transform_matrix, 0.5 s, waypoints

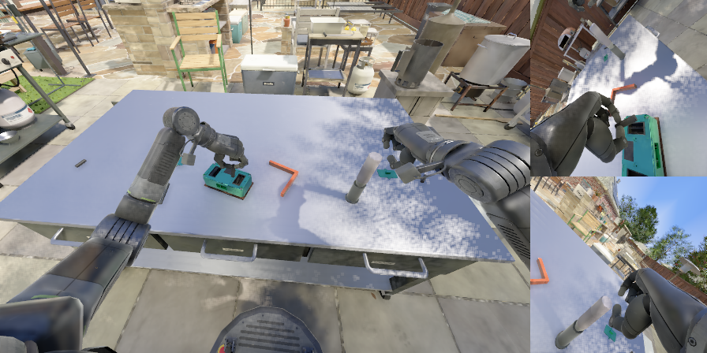R 508 -263 256, 46 0 -89, 87 21 46, 7, tips 18 31 106, 18 64 108, 7 44 74, -10 40 66, -21 39 60. L 544 157 129, 17 3 -99, -20 98 -1, 1, tips 18 -34 107, 20 -55 108, 6 -45 63, -10 -43 56, -22 -42 51. Base. Head 6 45. Camera 104 7 593, 66 7 -75, 10 -99 -1
right matrix: -0.188 0.865 0.465 0.508 0.978 0.210 0.005 -0.263 -0.093 0.455 -0.885 0.256; gripper: 0.007; thumb: 0.018 0.031 0.106; index: 0.018 0.064 0.108; middle: 0.007 0.044 0.074; ring: -0.010 0.040 0.066; little: -0.021 0.039 0.060
left matrix: -0.966 -0.197 0.170 0.544 -0.195 0.980 0.026 0.157 -0.171 -0.009 -0.985 0.129; gripper: 0.001; thumb: 0.018 -0.034 0.107; index: 0.020 -0.055 0.108; middle: 0.006 -0.045 0.063; ring: -0.010 -0.043 0.056; little: -0.022 -0.042 0.051
base: 0.000 0.000 0.000
head: 0.100 0.782

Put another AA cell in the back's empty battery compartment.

right matrix: -0.188 0.865 0.466 0.507 0.978 0.211 0.004 -0.263 -0.095 0.456 -0.885 0.257; gripper: 0.008; index: 0.019 0.063 0.108; little: -0.021 0.040 0.060
left matrix: -0.947 0.245 0.210 0.571 0.239 0.970 -0.052 0.151 -0.216 0.001 -0.976 0.089; gripper: 0.000; thumb: 0.019 -0.043 0.102; index: 0.020 -0.046 0.103; middle: 0.006 -0.045 0.062; little: -0.021 -0.042 0.051
